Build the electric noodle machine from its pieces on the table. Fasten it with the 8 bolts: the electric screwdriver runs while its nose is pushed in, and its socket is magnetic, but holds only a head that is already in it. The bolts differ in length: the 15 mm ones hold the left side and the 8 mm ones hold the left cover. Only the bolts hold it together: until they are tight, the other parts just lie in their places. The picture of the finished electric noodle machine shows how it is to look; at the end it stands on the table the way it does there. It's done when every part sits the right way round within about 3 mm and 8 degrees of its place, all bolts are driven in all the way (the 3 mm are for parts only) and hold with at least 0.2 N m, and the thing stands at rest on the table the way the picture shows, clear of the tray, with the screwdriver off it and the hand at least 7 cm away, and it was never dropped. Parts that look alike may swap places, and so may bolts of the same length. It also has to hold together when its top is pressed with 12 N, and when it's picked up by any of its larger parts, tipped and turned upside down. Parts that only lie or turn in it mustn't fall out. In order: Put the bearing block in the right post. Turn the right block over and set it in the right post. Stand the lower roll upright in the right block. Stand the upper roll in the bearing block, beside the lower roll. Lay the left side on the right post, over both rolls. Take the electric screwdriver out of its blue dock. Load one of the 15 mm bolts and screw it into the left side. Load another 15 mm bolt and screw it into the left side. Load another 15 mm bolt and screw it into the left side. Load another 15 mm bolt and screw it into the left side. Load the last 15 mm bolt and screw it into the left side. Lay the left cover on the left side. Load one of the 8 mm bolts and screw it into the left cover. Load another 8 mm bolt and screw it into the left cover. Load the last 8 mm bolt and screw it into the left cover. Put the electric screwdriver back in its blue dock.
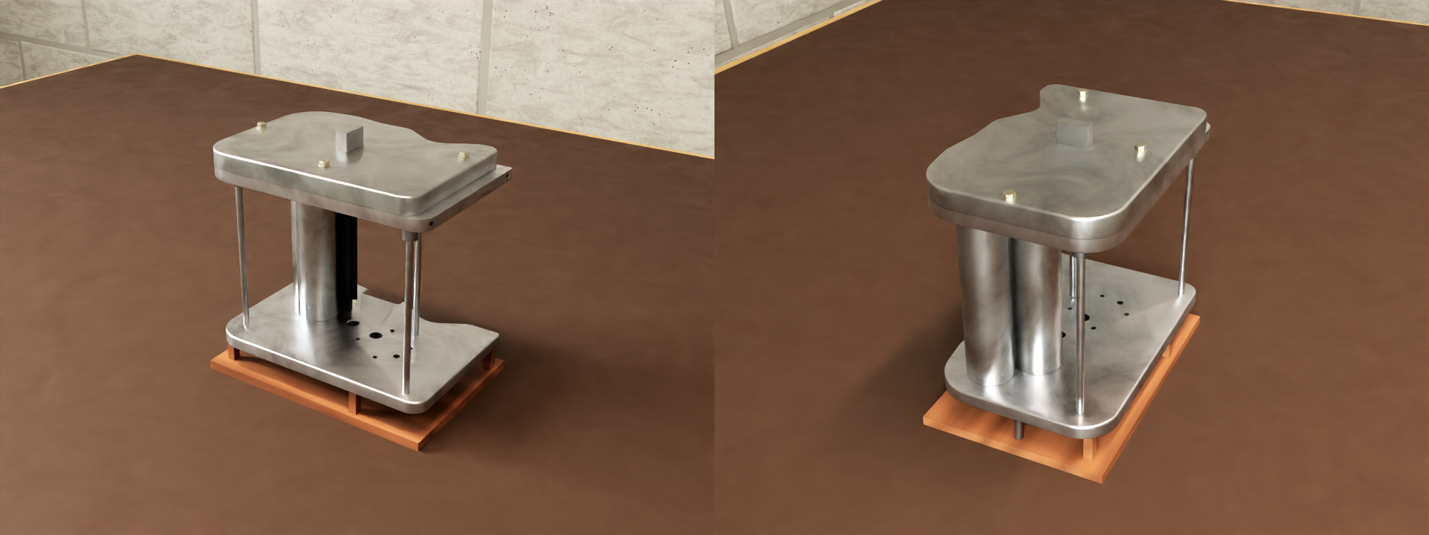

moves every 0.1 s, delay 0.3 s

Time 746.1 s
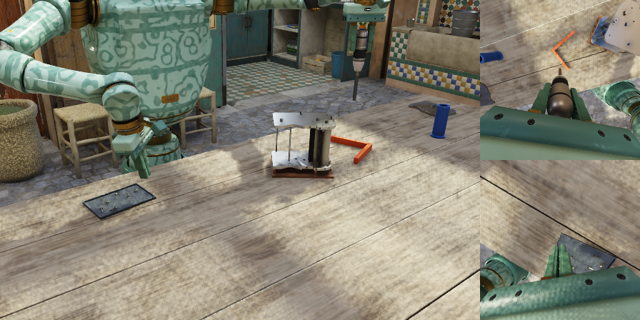C525 R447620493519597518461524411001e368553496 L588563579502600500400502494035e563531644

R527482519516530505500 L453484480492510504500
R527483518516529506500 L449484478491511505500
R527484517516529506500 L448486477491511505500
R527484517517529507500 L449488476490511504500
R527483517517528508500 L448489476490511504500
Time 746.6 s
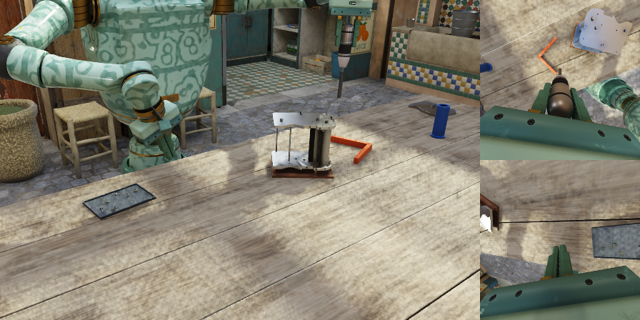C525 R460612503525592531423538449001e378550494 L571558572496599490400497507035e563530644

R527483517518527509500 L446491476489511504500
R527483517518526509500 L446493476489511504500
R527484518518526510500 L447494475489511503500e500512478
R526484517518524511500 L448497476489511503500
R524484516517522511500 L448499477489511503500
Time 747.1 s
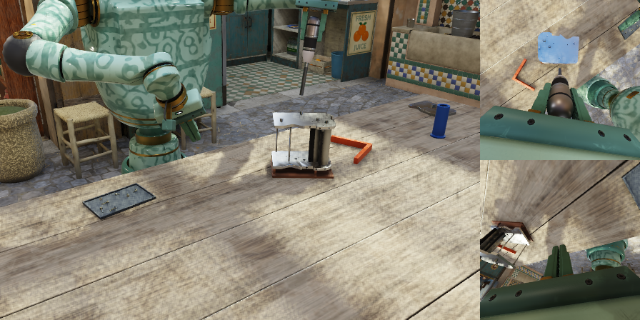C525 R477602513532583546405530513001e389548493 L541553558485595472405493529035e563531637

R519487513514517509500 L451501478489510502500
R513491509510512506500 L454503478489509501500
R507495505506508503500 L463504482491507501500
R504497503504505502500 L473503488494505501500
R502498502 L481502492496503501500
